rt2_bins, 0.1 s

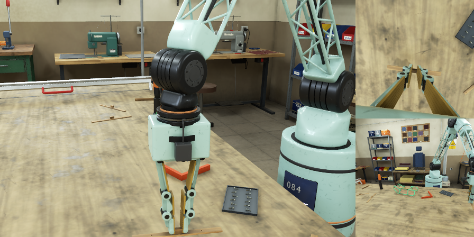R 734 34 82, 1 1 -100, -86 52 0, 16. Base. Camera 1216 564 547, -64 -71 -30, -74 67 1

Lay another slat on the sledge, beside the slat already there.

0 117 113 130 127 128 118 242 128 128 128
